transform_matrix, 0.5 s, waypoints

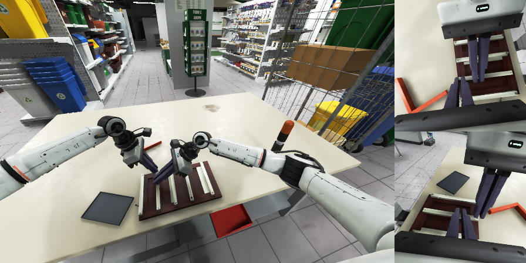R 495 51 38, -1 75 -66, 100 1 0, 7. L 548 60 45, 0 -31 -95, -100 0 0, 6. Base. Head -16 38. Camera 152 -24 531, 76 -22 -61, -27 -96 0
right matrix: -0.007 1.000 -0.006 0.495 0.661 0.010 0.751 0.051 0.751 0.001 -0.661 0.038; gripper: 0.007
left matrix: 0.001 -1.000 0.000 0.548 -0.950 -0.001 -0.311 0.060 0.311 0.001 -0.950 0.045; gripper: 0.006
base: 0.000 0.000 0.000
head: -0.278 0.662

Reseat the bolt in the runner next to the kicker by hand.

right matrix: -0.003 1.000 -0.010 0.494 0.670 0.010 0.742 0.049 0.742 -0.004 -0.670 0.031; gripper: 0.009
left matrix: -0.001 -1.000 0.005 0.548 -0.864 -0.002 -0.504 0.059 0.504 -0.005 -0.864 0.046; gripper: 0.000
head: -0.276 0.662
